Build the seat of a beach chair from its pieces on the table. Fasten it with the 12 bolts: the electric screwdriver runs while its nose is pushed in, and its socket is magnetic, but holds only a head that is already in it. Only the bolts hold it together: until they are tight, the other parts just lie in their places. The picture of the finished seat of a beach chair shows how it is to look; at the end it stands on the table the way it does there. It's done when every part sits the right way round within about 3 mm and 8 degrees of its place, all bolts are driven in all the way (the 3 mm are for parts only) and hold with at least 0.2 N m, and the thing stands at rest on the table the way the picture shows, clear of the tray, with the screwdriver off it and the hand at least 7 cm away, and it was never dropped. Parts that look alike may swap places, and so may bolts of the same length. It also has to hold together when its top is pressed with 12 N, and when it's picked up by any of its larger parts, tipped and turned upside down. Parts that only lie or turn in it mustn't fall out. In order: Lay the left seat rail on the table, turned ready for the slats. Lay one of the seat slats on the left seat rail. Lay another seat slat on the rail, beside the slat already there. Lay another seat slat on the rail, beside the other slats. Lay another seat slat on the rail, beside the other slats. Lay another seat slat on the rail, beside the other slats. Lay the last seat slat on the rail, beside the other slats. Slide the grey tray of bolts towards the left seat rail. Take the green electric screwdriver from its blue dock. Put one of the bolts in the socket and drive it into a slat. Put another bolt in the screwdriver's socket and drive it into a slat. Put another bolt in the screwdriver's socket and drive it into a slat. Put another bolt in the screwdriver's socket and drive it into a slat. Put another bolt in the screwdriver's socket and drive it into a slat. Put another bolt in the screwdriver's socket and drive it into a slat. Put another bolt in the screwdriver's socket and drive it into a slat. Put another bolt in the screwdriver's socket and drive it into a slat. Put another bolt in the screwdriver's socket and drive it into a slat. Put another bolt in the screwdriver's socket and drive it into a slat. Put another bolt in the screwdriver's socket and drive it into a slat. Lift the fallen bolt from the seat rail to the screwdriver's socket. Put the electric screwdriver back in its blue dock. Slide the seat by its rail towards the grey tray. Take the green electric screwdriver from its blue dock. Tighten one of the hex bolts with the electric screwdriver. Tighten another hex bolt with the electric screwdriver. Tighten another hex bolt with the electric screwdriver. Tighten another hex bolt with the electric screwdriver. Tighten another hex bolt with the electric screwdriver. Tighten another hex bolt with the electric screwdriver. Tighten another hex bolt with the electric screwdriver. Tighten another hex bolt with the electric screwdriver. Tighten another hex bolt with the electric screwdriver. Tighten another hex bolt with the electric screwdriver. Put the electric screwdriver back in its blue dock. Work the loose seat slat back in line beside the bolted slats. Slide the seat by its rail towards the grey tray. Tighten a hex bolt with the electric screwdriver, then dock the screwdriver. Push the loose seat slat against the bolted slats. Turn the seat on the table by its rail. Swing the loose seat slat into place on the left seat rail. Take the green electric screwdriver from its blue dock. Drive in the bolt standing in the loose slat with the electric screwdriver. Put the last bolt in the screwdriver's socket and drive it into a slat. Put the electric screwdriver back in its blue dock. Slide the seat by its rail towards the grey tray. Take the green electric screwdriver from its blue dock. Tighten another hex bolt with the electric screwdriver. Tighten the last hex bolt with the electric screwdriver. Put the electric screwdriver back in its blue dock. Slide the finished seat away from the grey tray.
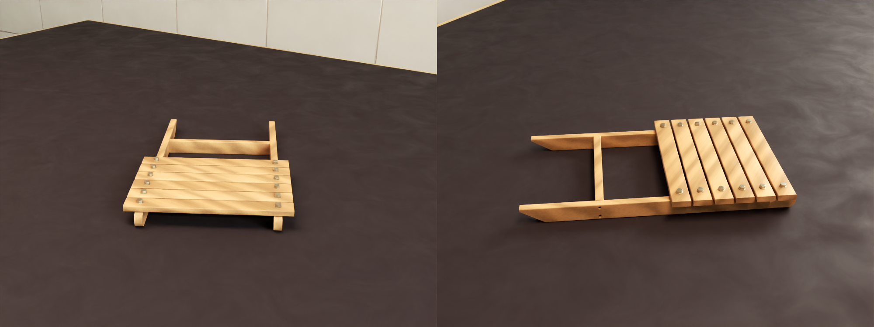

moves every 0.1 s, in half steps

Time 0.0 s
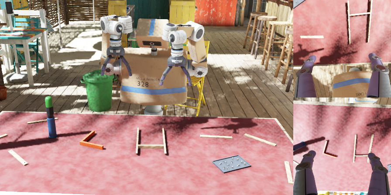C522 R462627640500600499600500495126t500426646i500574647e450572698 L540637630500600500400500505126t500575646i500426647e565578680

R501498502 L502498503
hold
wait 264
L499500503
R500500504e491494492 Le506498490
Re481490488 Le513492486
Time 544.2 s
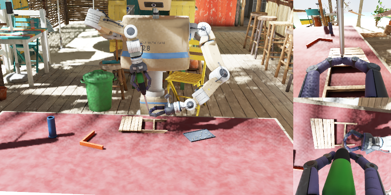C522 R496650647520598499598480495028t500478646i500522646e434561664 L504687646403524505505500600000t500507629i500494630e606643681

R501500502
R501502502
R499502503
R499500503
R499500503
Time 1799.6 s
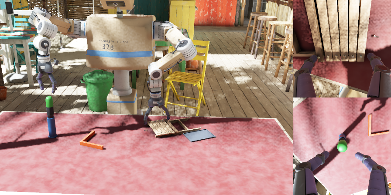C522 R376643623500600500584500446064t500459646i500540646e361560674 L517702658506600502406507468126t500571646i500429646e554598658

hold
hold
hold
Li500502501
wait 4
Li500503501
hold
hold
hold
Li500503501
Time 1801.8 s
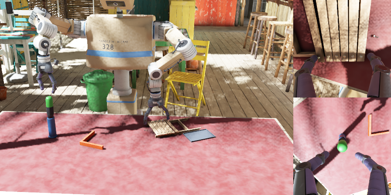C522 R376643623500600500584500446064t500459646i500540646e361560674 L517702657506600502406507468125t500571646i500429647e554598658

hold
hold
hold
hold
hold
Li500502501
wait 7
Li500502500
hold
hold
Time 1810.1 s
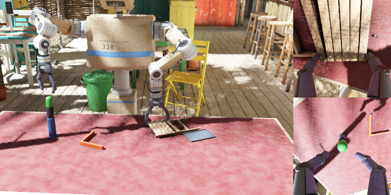C522 R376643623500600500584500446064t500459646i500540646e361560674 L518702658506600502406507468117t500568647i500434649e555598658

Lt500495501
Lt500494501i500507501
Lt500494501
Lt500494501i500508501
Lt500493501
hold
Li500509502
Li500509502
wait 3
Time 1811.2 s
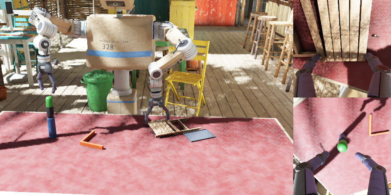C522 R376643623500600500584500446064t500459646i500540646e361560674 L518702658506600502406507468116t500566647i500434648e555598658

hold
hold
hold
hold
hold
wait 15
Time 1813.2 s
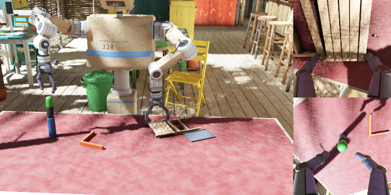C522 R376643623500600500584500446064t500459646i500540646e361560674 L518702658506600502406507468116t500566647i500434648e555598658

hold
hold
hold
hold
hold
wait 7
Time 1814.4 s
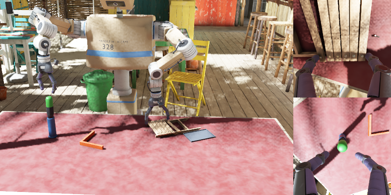C522 R376643623500600500584500446064t500459646i500540646e361560674 L518702658506600502406507468116t500566647i500434648e555598658

hold
hold
hold
hold
hold
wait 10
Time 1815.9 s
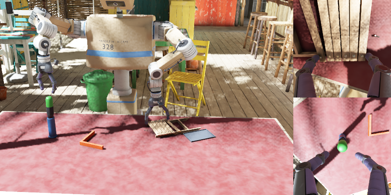C522 R376643623500600500584500446064t500459646i500540646e361560674 L518702658506600502406507468116t500566647i500434648e555598658

Li500510502
Lt500490502i500515503
Lt500486502i500521503
Li500522503
Lt500486502
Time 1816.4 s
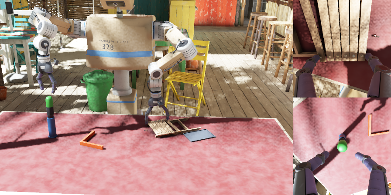C522 R376643623500600500584500446064t500459646i500540646e361560674 L518702658507600502406507468114t500565647i500435648e555598658

Lt500486502
hold
hold
Lt500490501i500516502
Lt500495500i500507501
hold
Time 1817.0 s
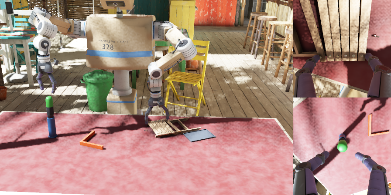C522 R376643623500600500584500446064t500459646i500540646e361560674 L518702658507600502406507468113t500565647i500435648e554598658

Lt500495501
hold
hold
hold
hold
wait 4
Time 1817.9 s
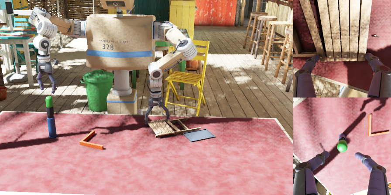C522 R376643623500600500584500446064t500459646i500540646e361560674 L518702658507600502406507468115t500566646i500435647e555598658

hold
hold
hold
hold
hold
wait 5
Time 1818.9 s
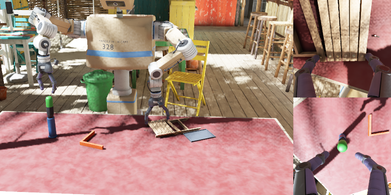C522 R376643623500600500584500446064t500459646i500540646e361560674 L518702658507600502406507468115t500566646i500435647e555598658

hold
hold
hold
hold
hold
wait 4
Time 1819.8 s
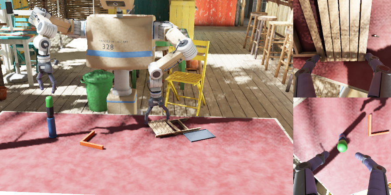C522 R376643623500600500584500446064t500459646i500540646e361560674 L518702658507600502406507468115t500566646i500435647e555598658

hold
hold
hold
hold
hold
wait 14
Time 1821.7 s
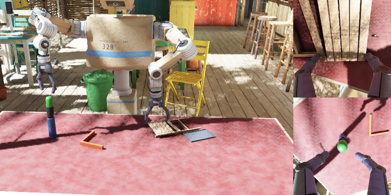C522 R376643623500600500584500446064t500459646i500540646e361560674 L518702658507600502406507468115t500566646i500435647e555598658

hold
hold
hold
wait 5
Lt500496501i500505501
L504500502t500499500i500501500
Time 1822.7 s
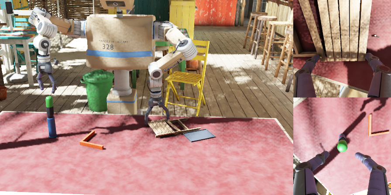C522 R376643623500600500584500446064t500459646i500540646e361560674 L518702658507600502406507468115t500566646i500434647e555598658

L505500501499496503500t500501500i500499500
L506502503t500503500i500497500
L506502503499498503500t500505500i500494500
L505504504498500504500t500505501i500493500
L502502503497500506500t500506500
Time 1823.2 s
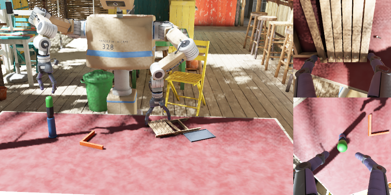C522 R376643623500600500584500446064t500459646i500540646e361560674 L519703658504600501406505466126t500572646i500428647e557599659

L500500504t500503500i500498500
Lt500501500
Lt500499500
hold
Lt500499500
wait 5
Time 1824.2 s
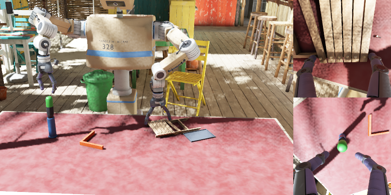C522 R376643623500600500584500446064t500459646i500540646e361560674 L519703658502600501406502466126t500574646i500426647e559599660

hold
hold
hold
hold
hold
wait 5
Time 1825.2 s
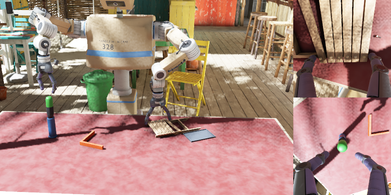C522 R376643623500600500584500446064t500459646i500540646e361560674 L519703658502600501406502466126t500574646i500426647e559599660

hold
hold
hold
hold
hold
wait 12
